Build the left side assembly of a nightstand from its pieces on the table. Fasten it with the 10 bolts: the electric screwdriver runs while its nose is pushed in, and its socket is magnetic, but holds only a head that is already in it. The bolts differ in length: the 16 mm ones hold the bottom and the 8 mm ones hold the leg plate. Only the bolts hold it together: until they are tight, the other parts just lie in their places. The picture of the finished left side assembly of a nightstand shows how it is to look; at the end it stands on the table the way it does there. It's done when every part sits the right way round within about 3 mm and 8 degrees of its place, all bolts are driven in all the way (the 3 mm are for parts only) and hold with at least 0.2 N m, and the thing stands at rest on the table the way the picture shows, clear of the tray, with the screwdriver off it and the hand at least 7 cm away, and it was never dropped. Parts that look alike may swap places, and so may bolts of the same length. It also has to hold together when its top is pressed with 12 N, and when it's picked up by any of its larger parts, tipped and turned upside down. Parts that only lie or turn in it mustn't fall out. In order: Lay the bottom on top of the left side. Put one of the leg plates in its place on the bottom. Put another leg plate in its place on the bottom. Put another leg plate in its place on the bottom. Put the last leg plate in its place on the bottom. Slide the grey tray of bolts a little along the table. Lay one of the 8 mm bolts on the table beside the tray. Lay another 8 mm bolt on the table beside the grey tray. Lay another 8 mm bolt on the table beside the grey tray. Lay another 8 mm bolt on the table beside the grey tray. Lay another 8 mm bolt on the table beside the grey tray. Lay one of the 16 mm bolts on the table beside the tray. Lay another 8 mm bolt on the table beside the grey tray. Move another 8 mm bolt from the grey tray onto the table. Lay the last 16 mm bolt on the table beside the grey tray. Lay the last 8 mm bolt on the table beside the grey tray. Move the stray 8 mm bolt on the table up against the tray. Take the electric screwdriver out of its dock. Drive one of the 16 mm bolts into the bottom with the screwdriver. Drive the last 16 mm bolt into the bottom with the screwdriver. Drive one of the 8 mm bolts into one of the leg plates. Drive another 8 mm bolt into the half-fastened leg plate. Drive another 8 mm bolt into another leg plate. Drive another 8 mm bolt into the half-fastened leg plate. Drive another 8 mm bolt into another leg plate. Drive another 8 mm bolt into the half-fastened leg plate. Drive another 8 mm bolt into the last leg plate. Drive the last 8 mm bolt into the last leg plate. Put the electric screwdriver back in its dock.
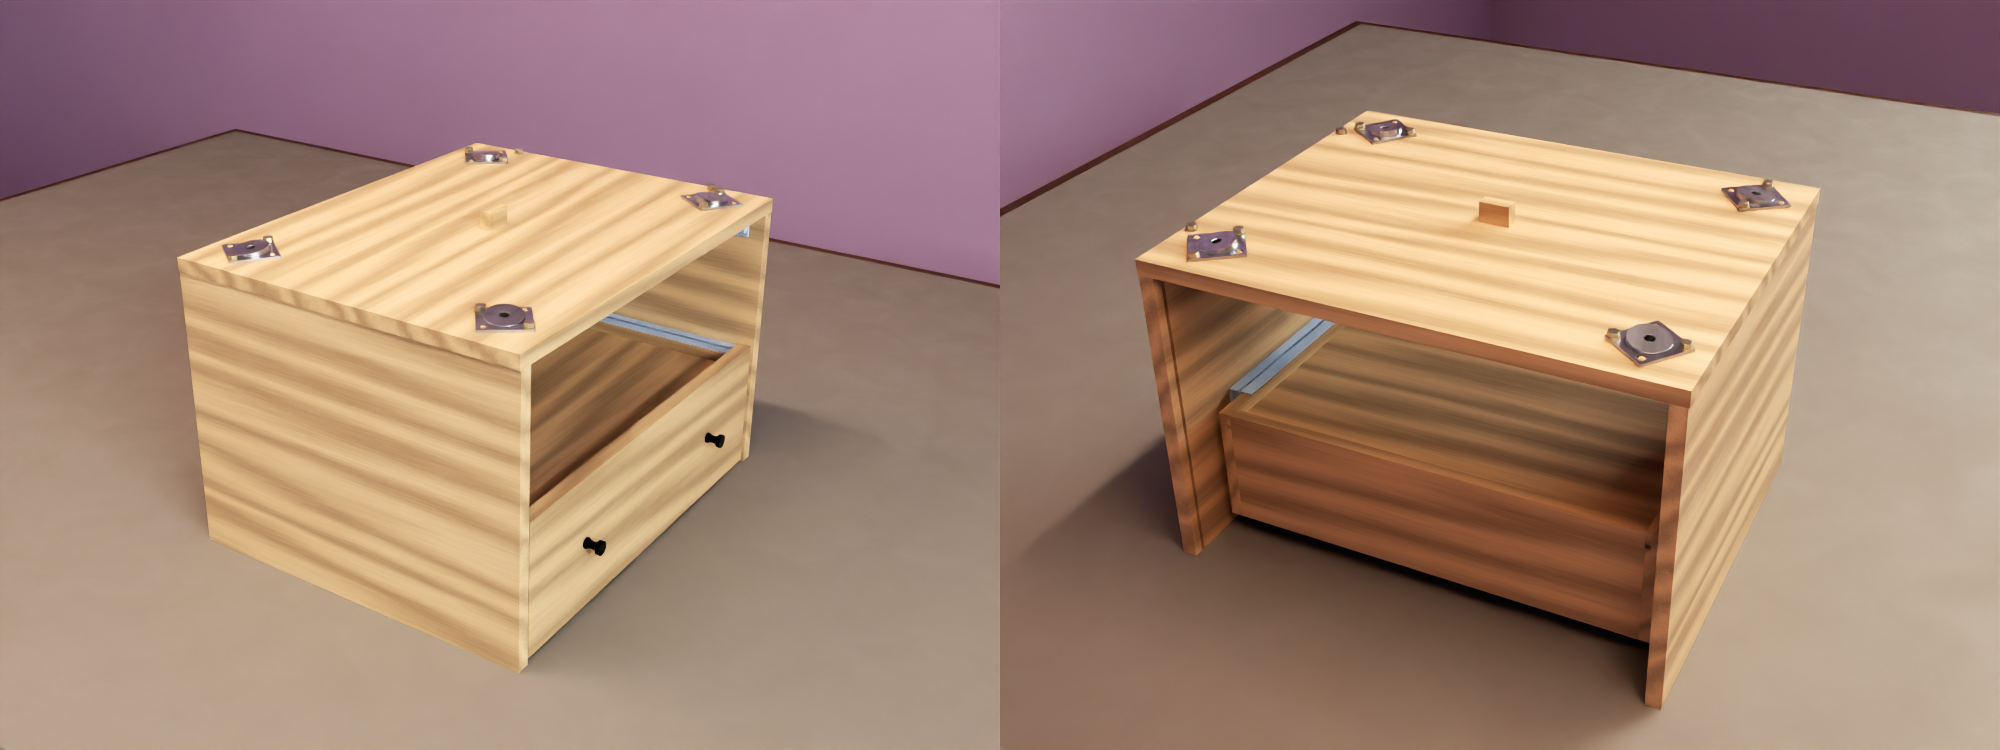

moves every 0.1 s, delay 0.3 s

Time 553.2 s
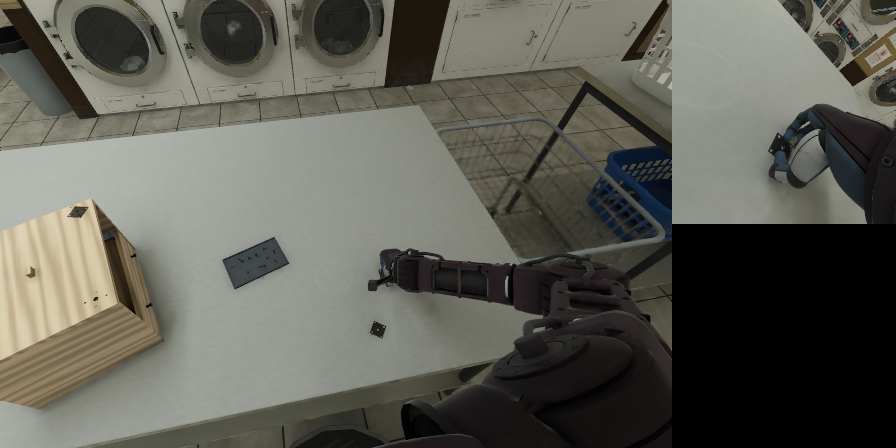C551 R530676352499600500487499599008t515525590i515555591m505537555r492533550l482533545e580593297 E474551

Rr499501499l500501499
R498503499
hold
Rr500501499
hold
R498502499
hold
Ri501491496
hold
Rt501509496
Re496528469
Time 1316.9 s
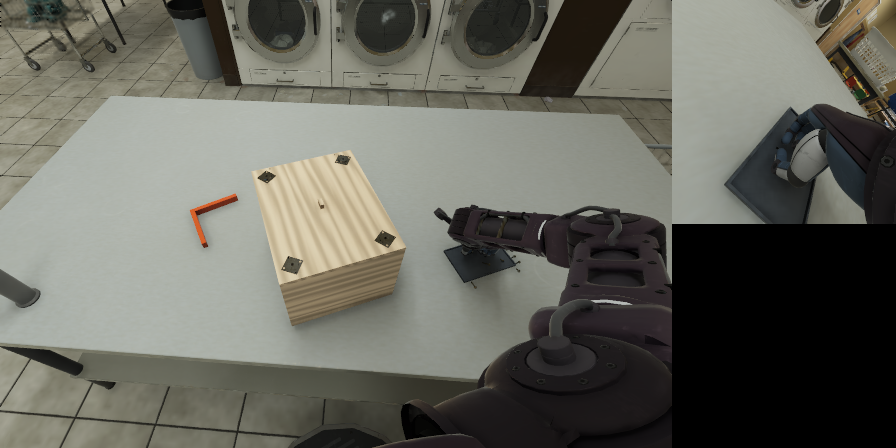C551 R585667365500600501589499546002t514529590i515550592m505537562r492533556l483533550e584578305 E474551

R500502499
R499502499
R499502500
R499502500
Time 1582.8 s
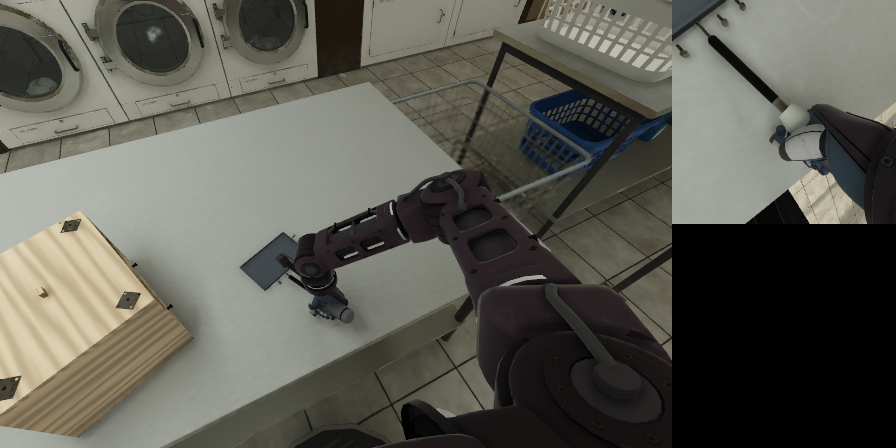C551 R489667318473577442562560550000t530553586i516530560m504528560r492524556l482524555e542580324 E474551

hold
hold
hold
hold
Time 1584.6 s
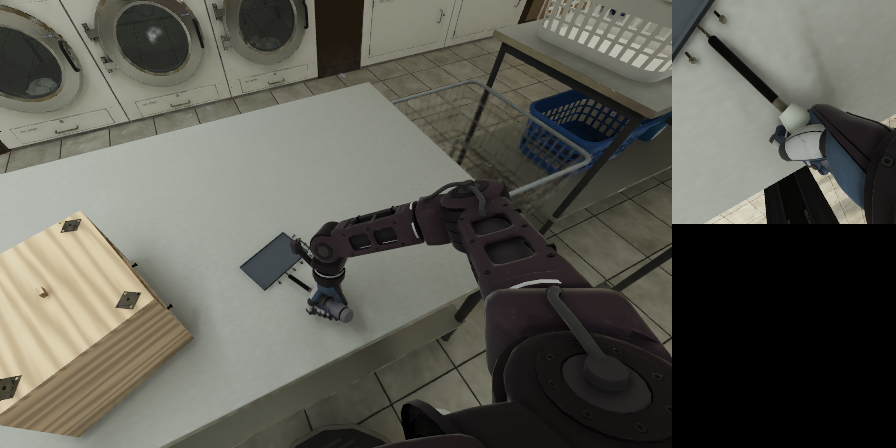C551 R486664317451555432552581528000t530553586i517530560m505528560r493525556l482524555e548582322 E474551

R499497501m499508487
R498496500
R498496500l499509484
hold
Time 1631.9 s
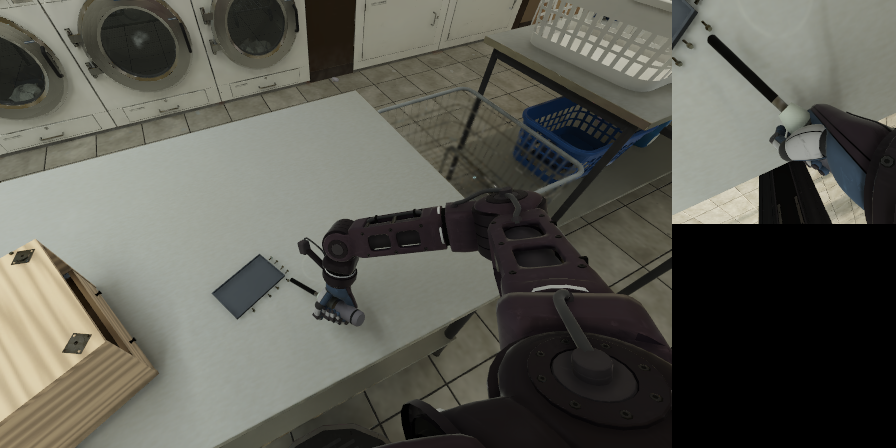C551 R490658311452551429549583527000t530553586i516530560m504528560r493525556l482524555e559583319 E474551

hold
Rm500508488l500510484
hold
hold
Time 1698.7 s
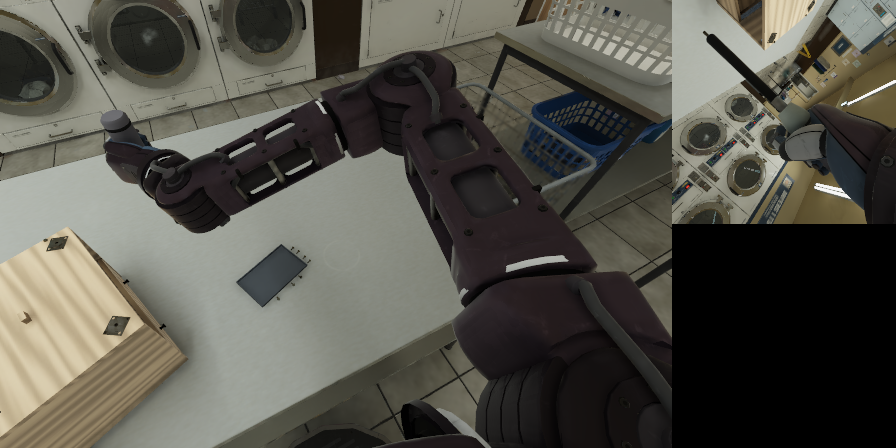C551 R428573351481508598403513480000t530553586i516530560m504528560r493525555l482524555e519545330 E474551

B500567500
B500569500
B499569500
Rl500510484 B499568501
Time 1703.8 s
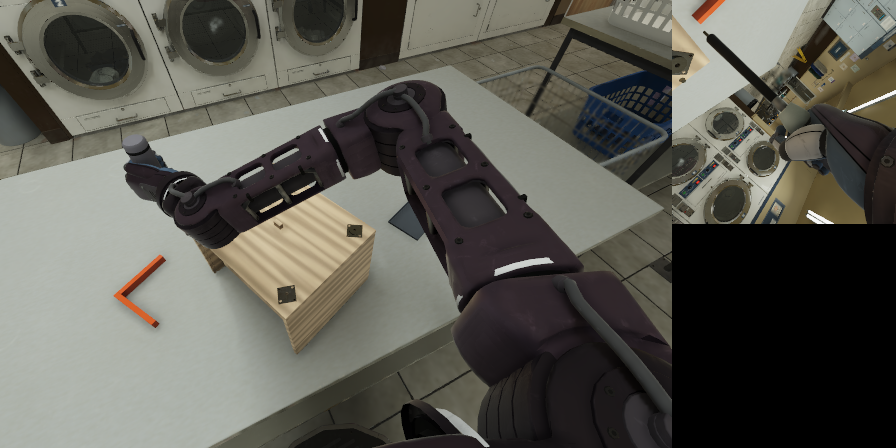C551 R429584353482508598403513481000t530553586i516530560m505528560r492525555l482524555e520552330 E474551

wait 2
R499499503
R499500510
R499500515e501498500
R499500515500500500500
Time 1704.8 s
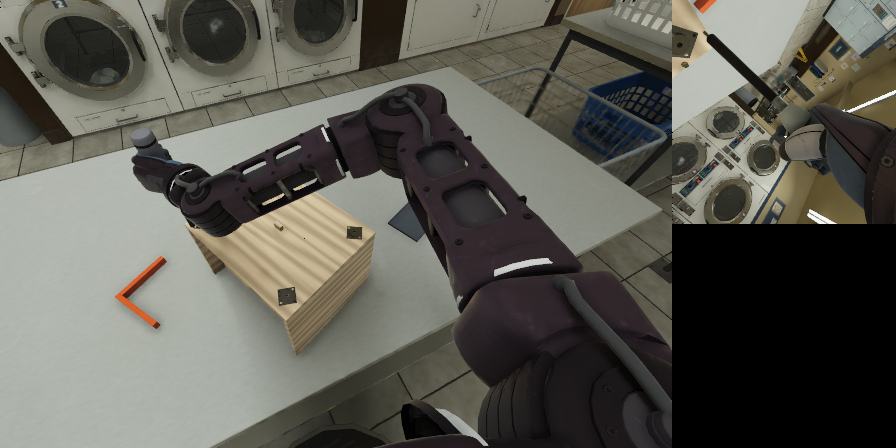C551 R428586359482508598403513481000t530553586i516530560m504528560r492525555l482524555e521553330 E474551

hold
hold
Rl500509484
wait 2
Rm501508487
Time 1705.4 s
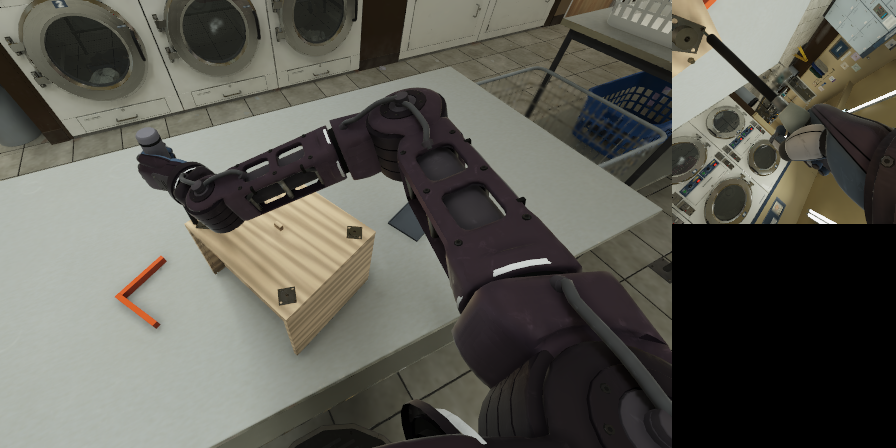C551 R428587361482508598403513481000t530553586i516530560m505528560r492525555l482524555e521555330 E474551

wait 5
R499500498m500508488l501510483
R498500498
hold
R500500498
Rm499508488
R500501498
Rl499509484
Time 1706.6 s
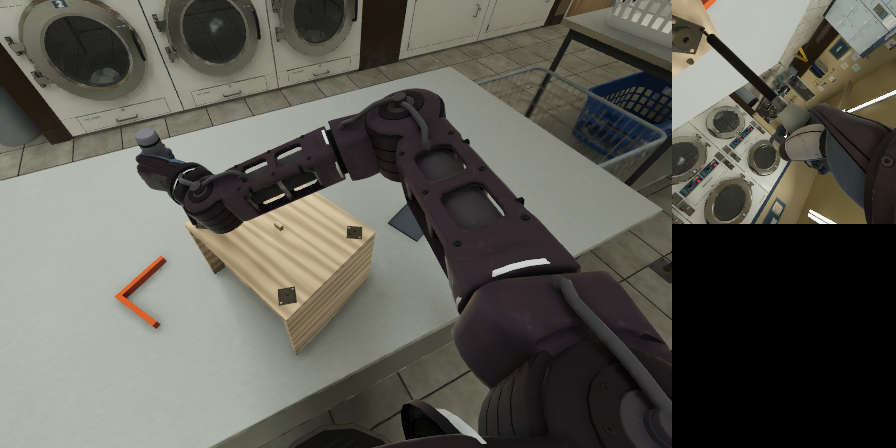C551 R428587361482508598403513481000t530553586i516530560m505528560r493525555l483524555e521555330 E474551

R500501498
R500501498
R500501499
R500502499500500500500
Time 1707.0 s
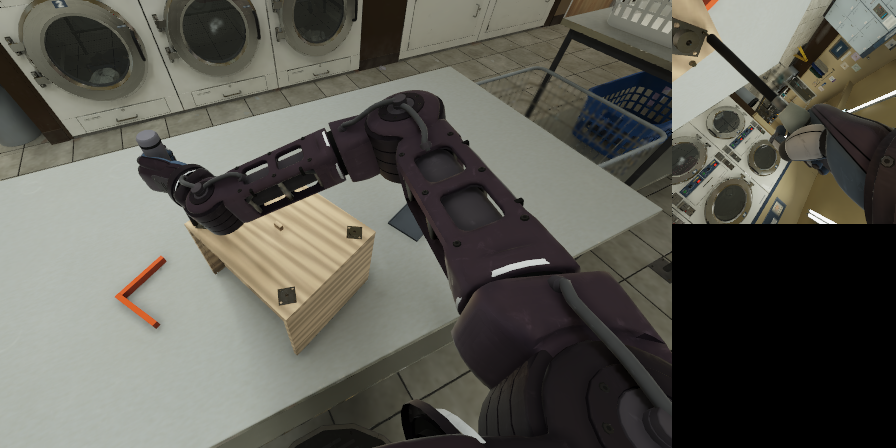C551 R428588361482508598403513481000t530553586i516530560m504528560r492525555l482524555e521555330 E474551

R500499498
Rm500508488
R499499499
hold
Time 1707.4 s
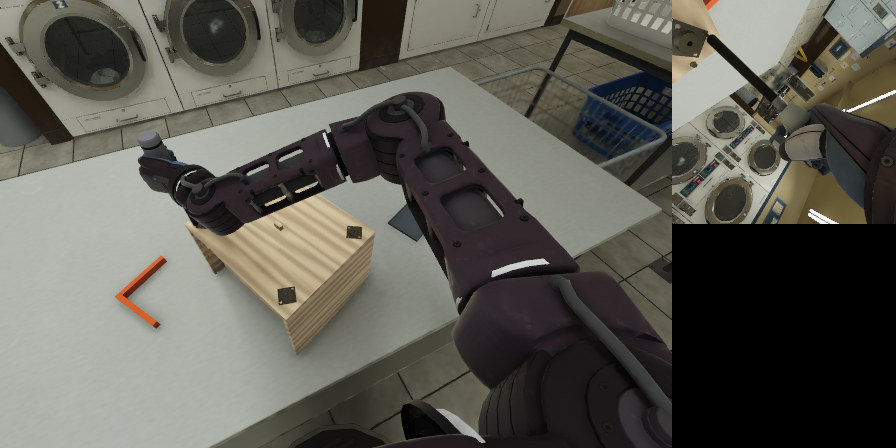C551 R428588361482508598403513481000t530553586i516530560m504528560r492525555l482524555e521556330 E474551

hold
hold
hold
Rm501508488
Rr499510490
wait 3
Rm500508488
Rr499511491
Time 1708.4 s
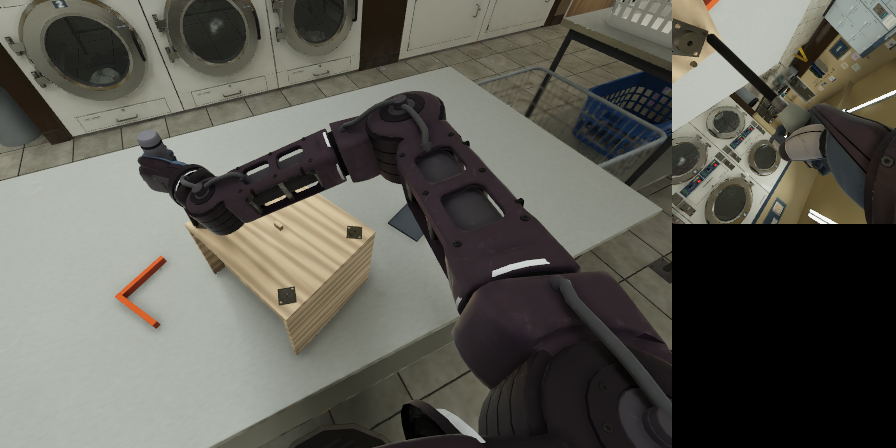C551 R428588361482508598403513481000t530553586i516530560m505528560r493525555l482524555e521556330 E474551

Rl500510483
hold
R499499499
Rm499508488
hold
R499499499
R499499499
hold
R499500498
hold
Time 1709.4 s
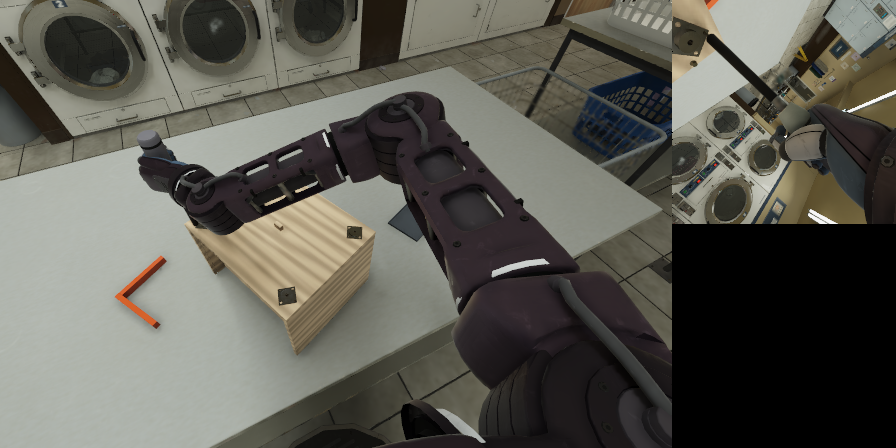C551 R428588361482508598403513481000t530553586i516530560m504528560r493525555l482524555e521556330 E474551

R500500498
R501500498m500508488
hold
R500500499
R500500499
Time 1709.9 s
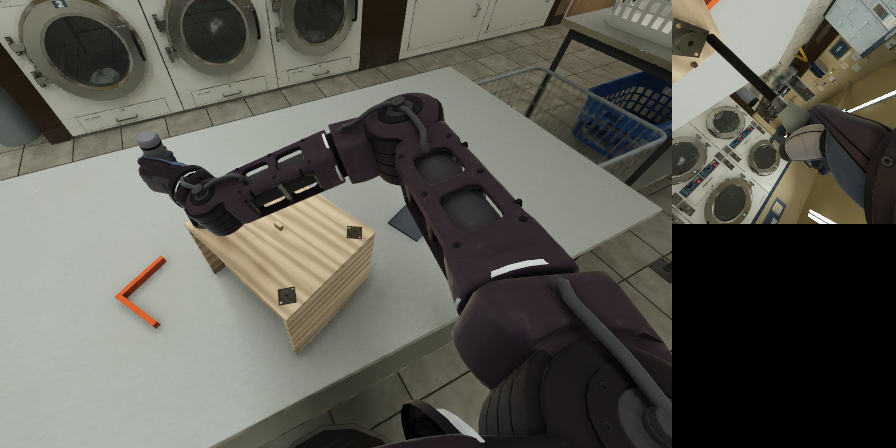C551 R428588361482508598403513481000t530553586i516530560m504528560r493525555l482524555e521556330 E474551

R500500499
R499500500
Rl500509484
R499500499
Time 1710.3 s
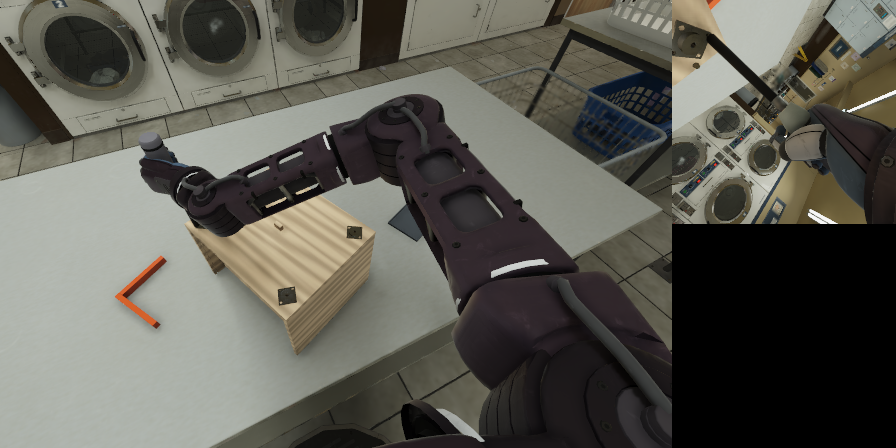C551 R428589361482508598403513481000t530553586i516530560m504528560r493525555l482524555e521556330 E474551

R499500498i502509486
R500500498
R500500498m501508488
hold
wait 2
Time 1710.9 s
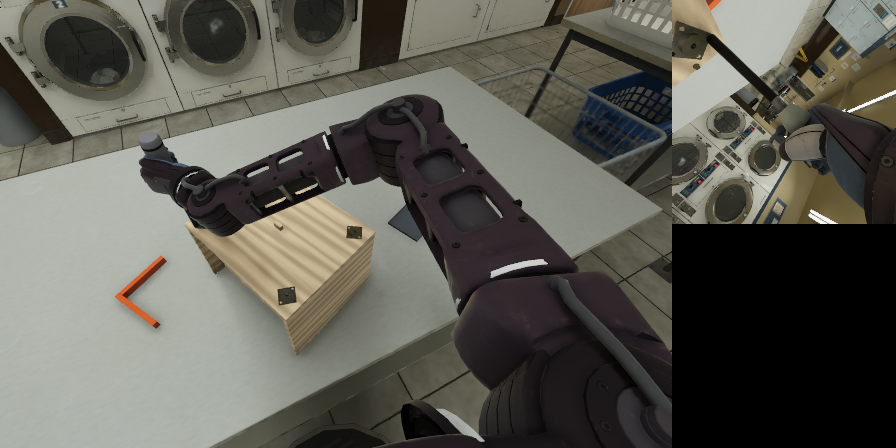C551 R428589362482508598403513481000t530553586i517530560m504528560r493525555l482524555e521557330 E474551

hold
Rm500508488
Re516582482
Ri501509485
hold
R502501500m500508488
R499502498r498511491
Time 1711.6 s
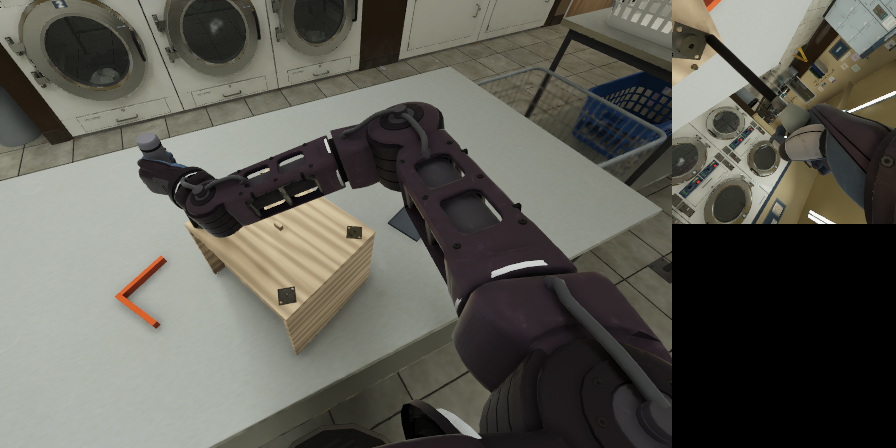C551 R427589361481508598403513480000t530553586i517530560m505528560r493525555l482524555e522564329 E474551

R500502499
hold
R500503499m499508488
hold
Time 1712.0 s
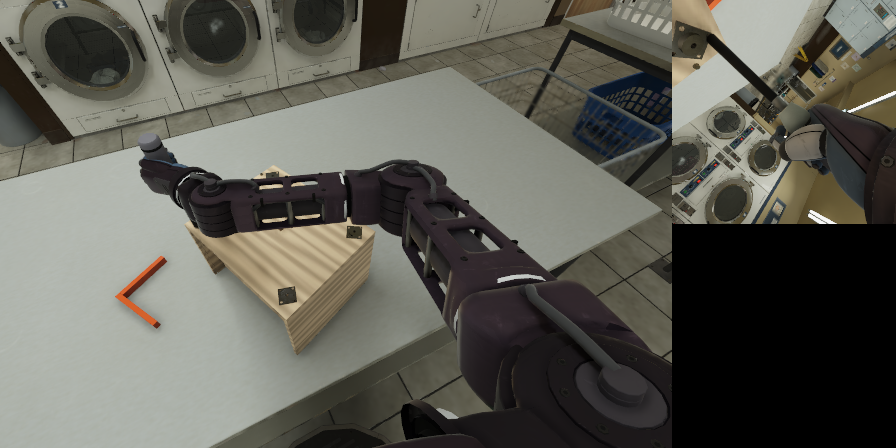C551 R428589362482508598403513481000t530553586i516530560m505528560r493525555l482524555e525577326 E474551

hold
hold
R499503499r499511491
Rm500508488
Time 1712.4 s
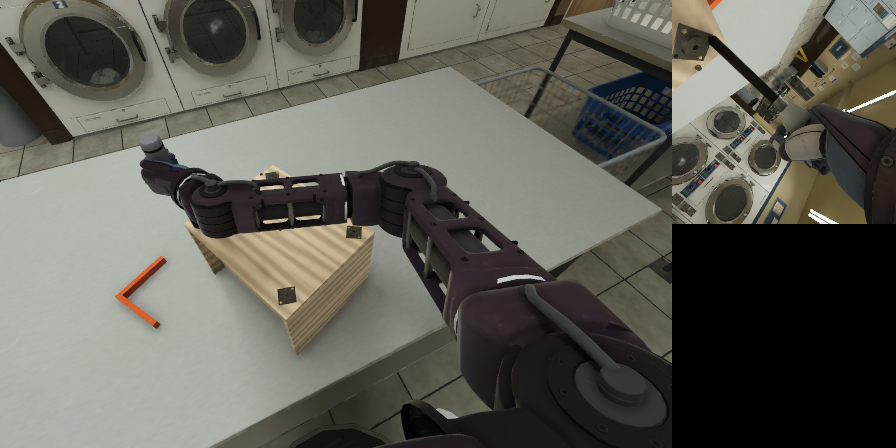C551 R428589362482508598403513481000t530553586i516530560m504528560r492525555l482524555e525578326 E474551

hold
hold
R499503499
hold
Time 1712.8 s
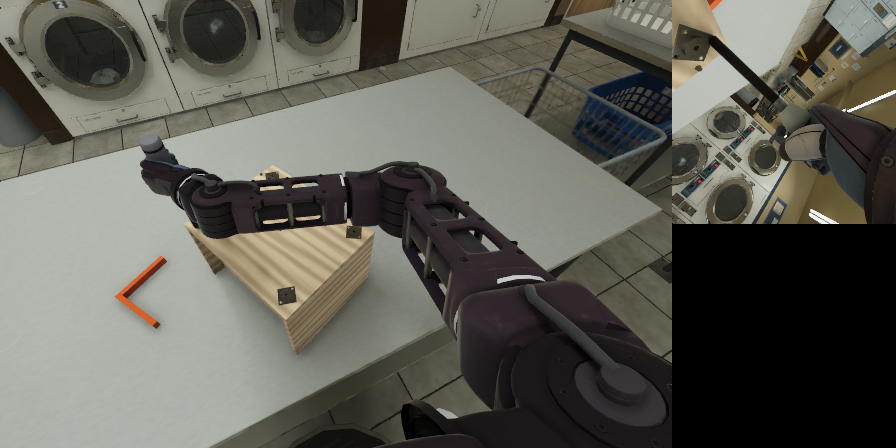C551 R428590362482508598403512481000t530553586i516530560m504528560r492525555l482524555e524578326 E474551

hold
Rm501508488
hold
R500503499
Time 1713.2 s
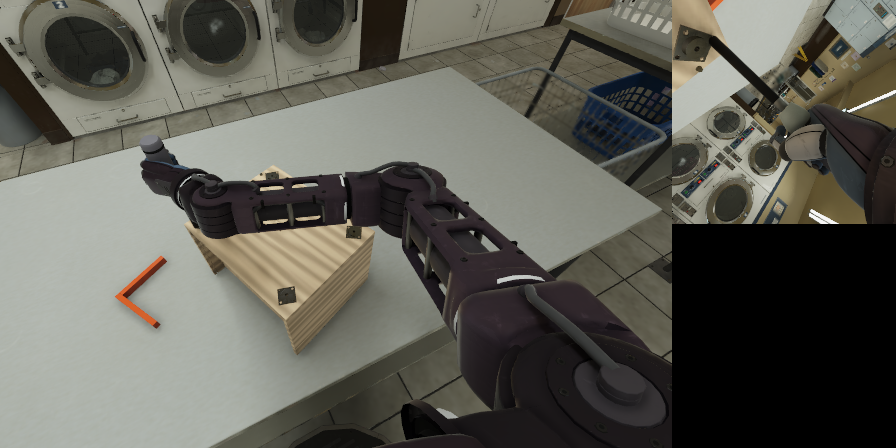C551 R428590362482508598403513481000t530553586i516530560m504528560r492525555l482524555e524578326 E474551

hold
Rl499509484
hold
Rm500508488
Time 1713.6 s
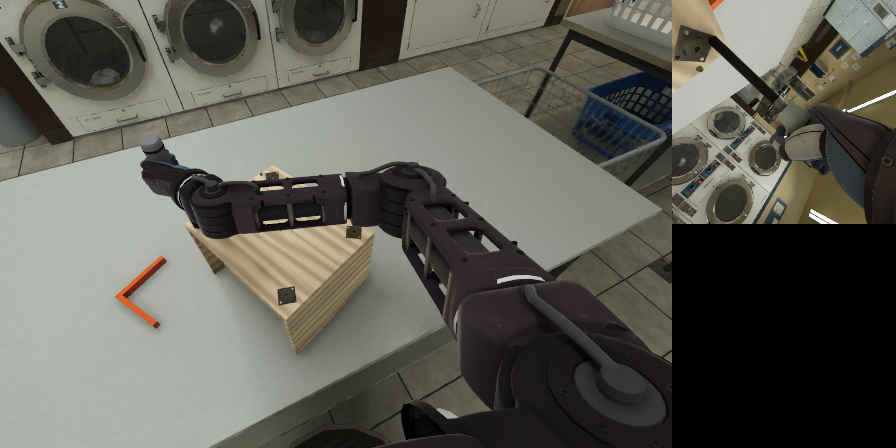C551 R428590362482508598403513481000t530553586i516530560m505529560r492525555l482524555e525578326 E474551

R499503499
hold
hold
Rl500509484
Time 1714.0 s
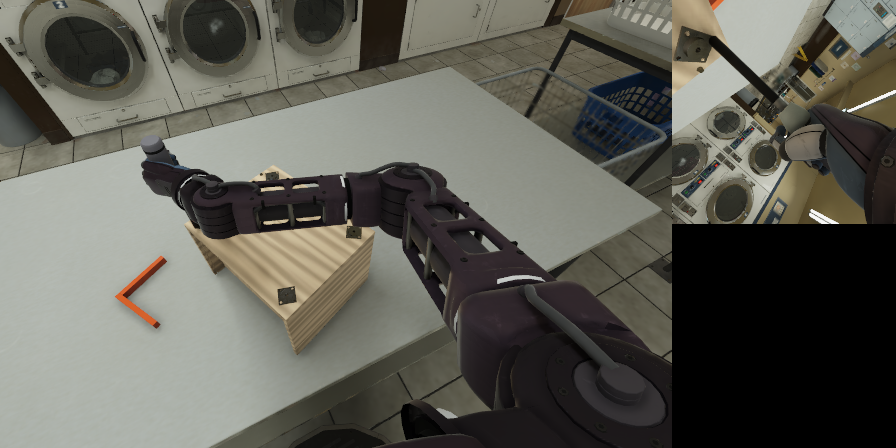C551 R428590362482508598403512481000t530553586i516530560m505529560r492525555l482524555e525578325 E474551

hold
R499503499r499511491
R500503499
hold
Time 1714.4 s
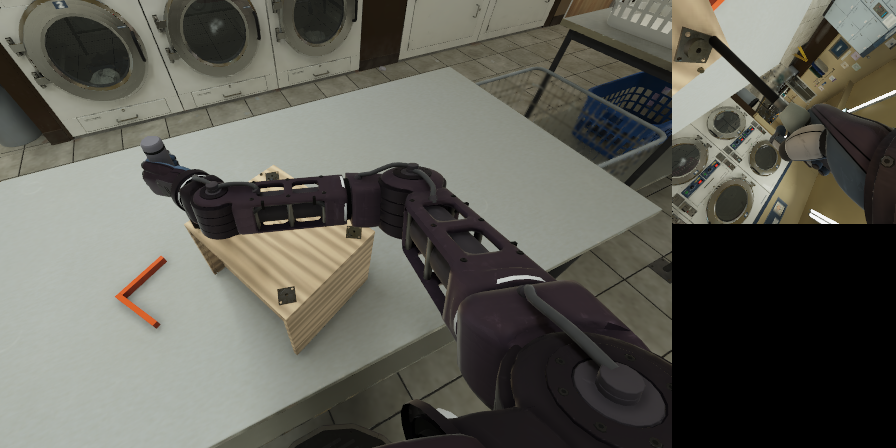C551 R428590362482508598403512481000t530553586i516530560m505528560r492525555l482524555e525578325 E474551

hold
Rm499508487
Re497552473
hold
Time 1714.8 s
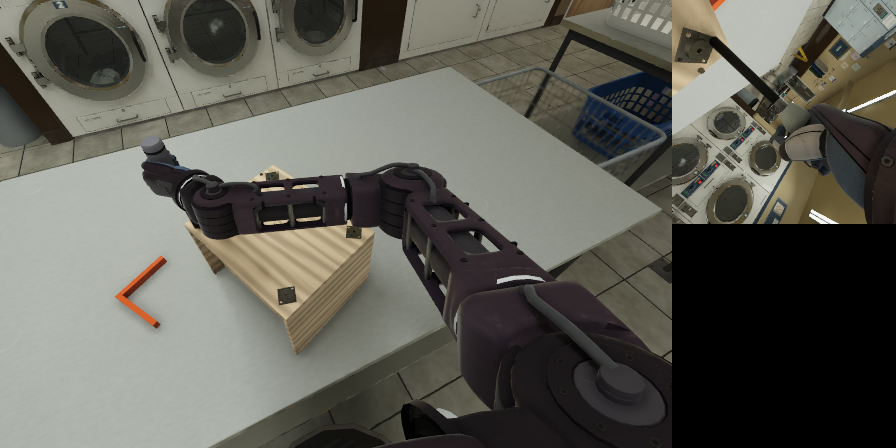C551 R428591362482508598403512481000t530553586i516530560m505529560r493525555l482524555e525578325 E474551

R502501500r499510490l501509484
R500495498
R500491497m500508488
R500485494
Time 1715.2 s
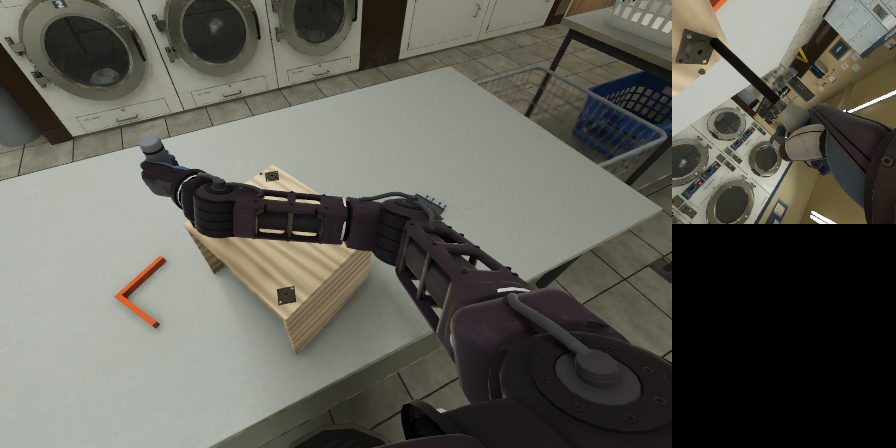C551 R428590362481509598403513480000t530553586i516530560m504529560r492525556l482524555e524590319 E474551

R501485493
Rm500508488
Rl500509484
hold
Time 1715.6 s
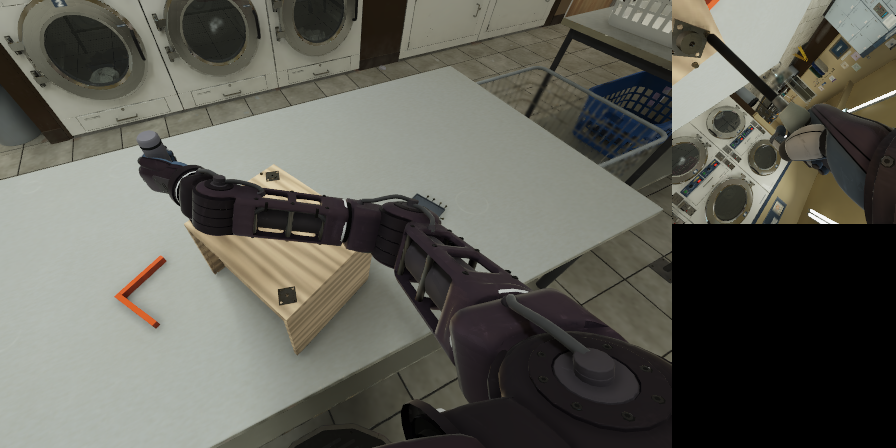C551 R428587361482508598403513481000t530553586i516530560m504529560r493525555l482524555e524589319 E474551

hold
R499498498
hold
Rm501508488
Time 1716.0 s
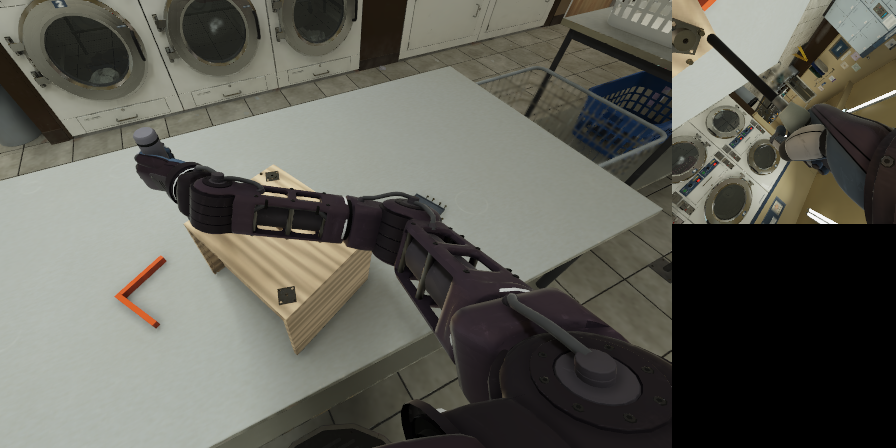C551 R429586360482508598403513481000t530553586i516530560m504529560r493525555l482524555e524589320 E474551

hold
hold
Rl499509484
Rm500508488r499511491
hold
hold
hold
hold
Rm499508488
hold
hold
Rl500509484
hold
hold
hold
hold
Rm500508488
hold
hold
hold
Ri502509484
hold
hold
hold
hold
Rm501508488r498510491
hold
hold
Ri501509485
Rm500508488
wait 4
Rl501510484
Rm499508488
hold
Rr499511490
Rl500509484
hold
hold
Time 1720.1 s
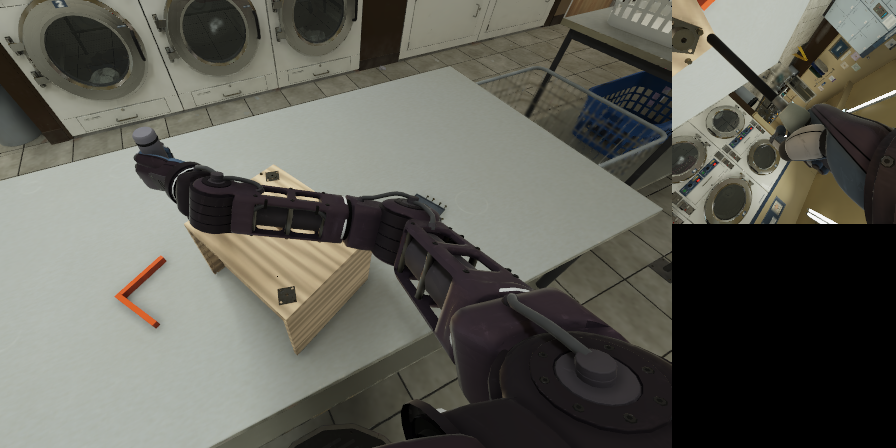C551 R429585360482508598403513481000t530553586i516530560m504529559r492525555l482524555e524588320 E474551

Rl499509484
Rm500508488
hold
hold
hold
hold
hold
Rr499511491
hold
hold
hold
hold
Rm501508488
hold
hold
hold
hold
Rm500508488l500509484
hold
hold
hold
Rm499508488
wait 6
Rm500508488
hold
hold
hold
R500491498
R500481498
R500472498
R500468499
R499475498
hold
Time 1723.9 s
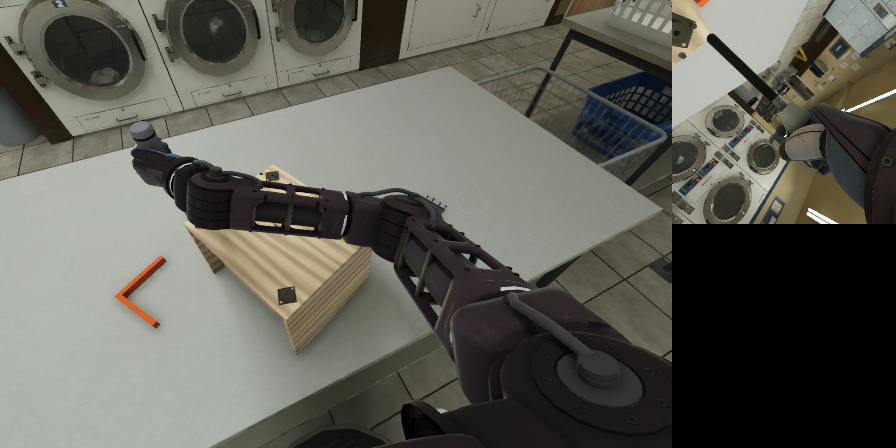C551 R429582360482508598403513481000t530553586i516530560m504529560r493525555l482524555e524587321 E474551

R499497498m501508488
R500499499
hold
hold
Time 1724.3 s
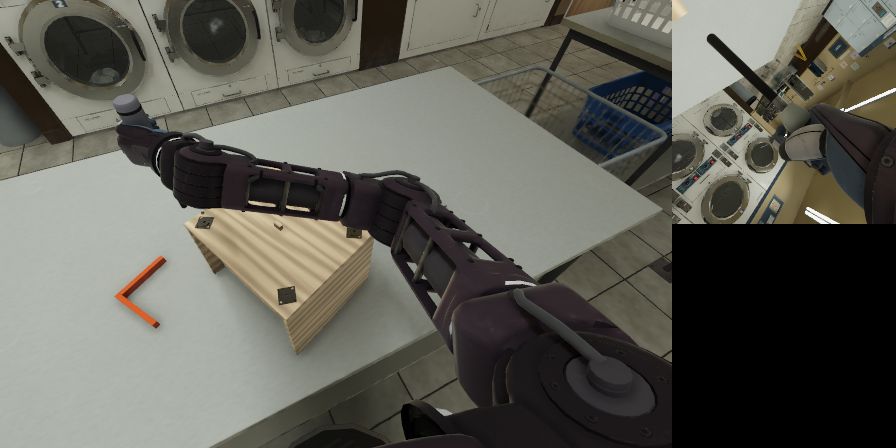C551 R429573360482508598403513481000t530553586i516530560m504529560r493525555l482524555e522582323 E474551

Rm500508488
B500496500
B500489500
B500481500
B500474500
Rm499508488 B500468500
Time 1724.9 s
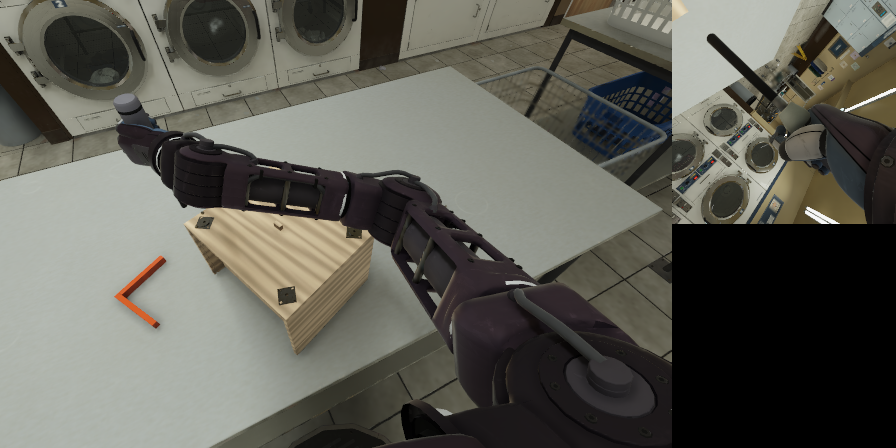C551 R429573360482508598403513481000t530553586i516530560m505529559r493525555l482524555e523582324 E474551

B500462500
B500456499
B500451499
Rr498510490 B500447500
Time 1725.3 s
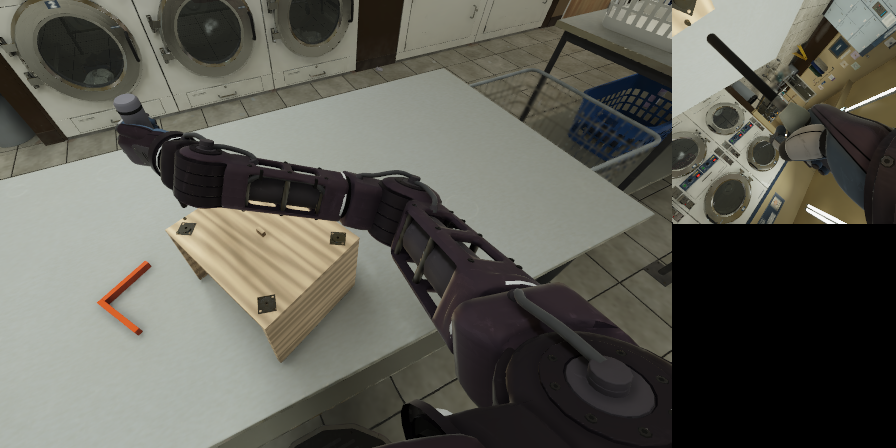C551 R429573360482508598403513481000t530553586i516530560m505529559r493525555l482524555e523582323 E474551

B499443500
B499439500
Rm500508488 B500438499
B500436499
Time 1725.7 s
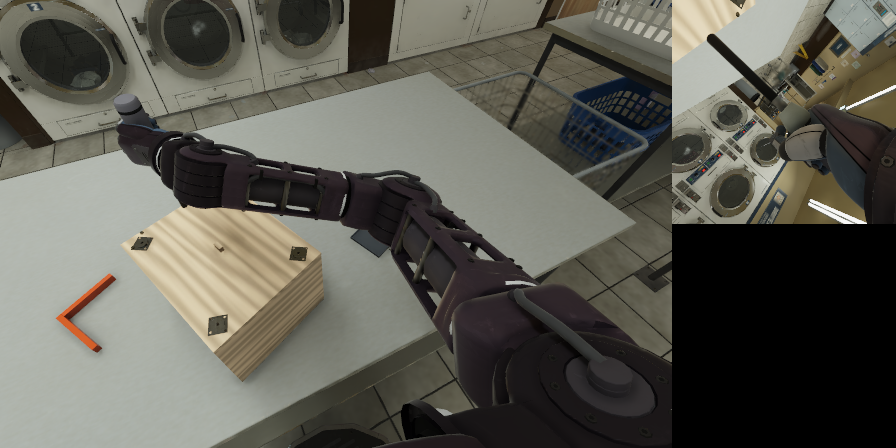C551 R429573360482508598403513481000t530553586i516530560m504529560r492525555l482524555e523582323 E474551

B500436500
Rr499511491 B500436500
B500437499
B499438500
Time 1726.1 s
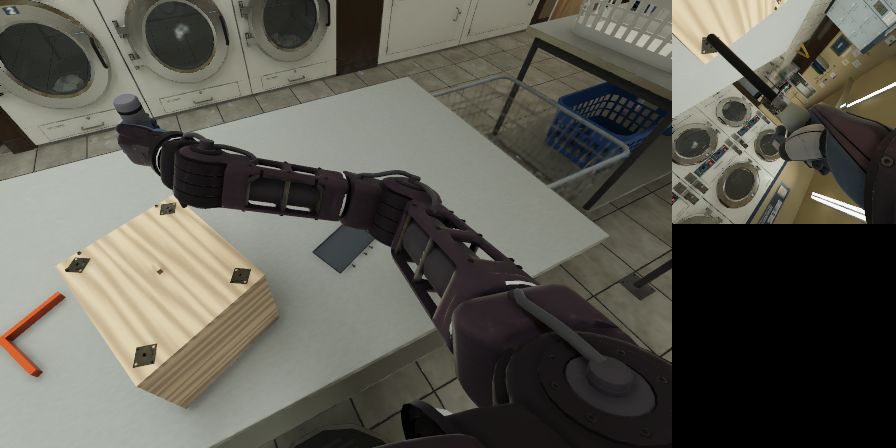C551 R429573360482508598403513481000t530553586i516530560m504529559r492525555l482524555e523582323 E474551

B499442500
B500445500
Rm501508488 B500449499
B500454499
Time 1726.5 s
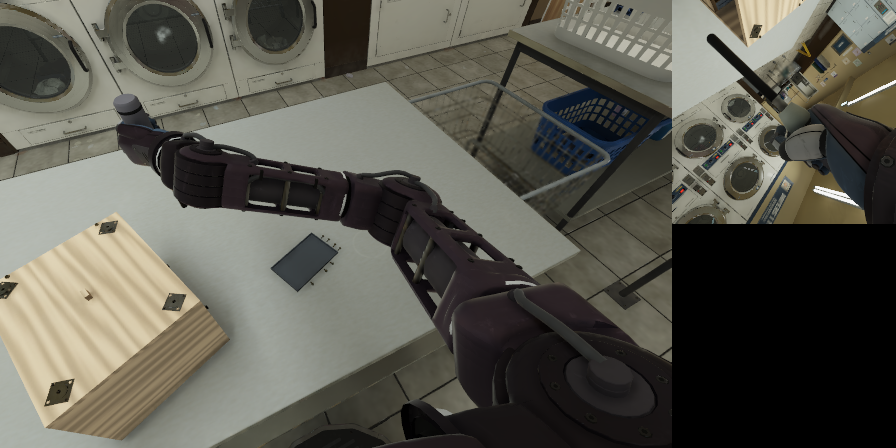C551 R429573360482508598403513481000t530553586i516530560m504529560r492525555l482524555e522582323 E474551

B500460500
Rl501510484 B500466500
Rm500508488 B500472500
B500479500
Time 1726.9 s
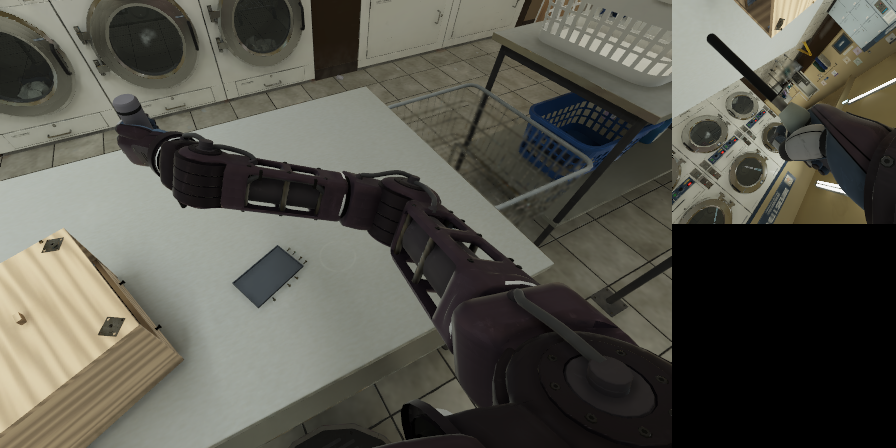C551 R428573360482508598403513481000t530553586i516530560m505529559r492525555l482524555e522582323 E474551

B500486500
Rr499511490l500509484 B500493500
hold
hold
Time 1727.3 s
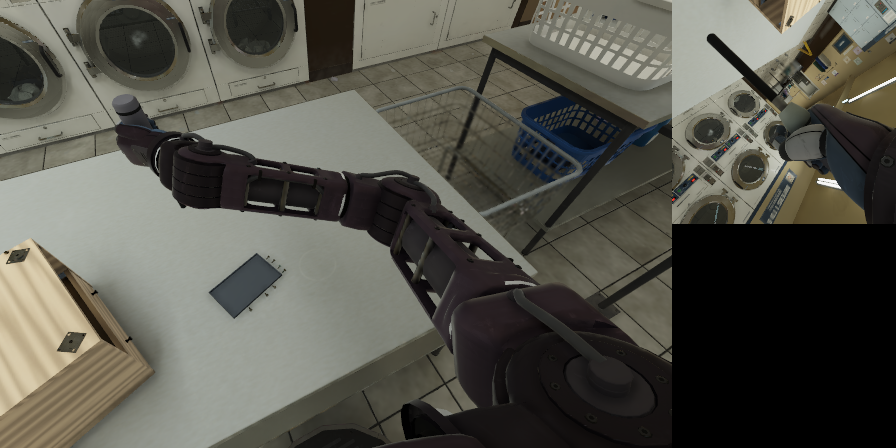C551 R428573360482508598403513481000t530553586i516530560m505529559r492525555l483524555e521582323 E474551

Rm499508488l499509484
hold
hold
hold
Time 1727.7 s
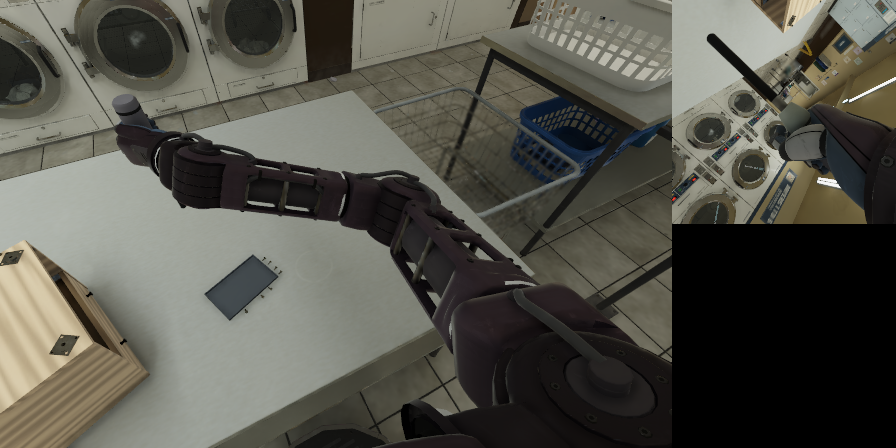C551 R428573360482508598403513481000t530553586i516530560m505529559r493525555l483524555e522582323 E474551

hold
Rr499511491
hold
Rm500508488
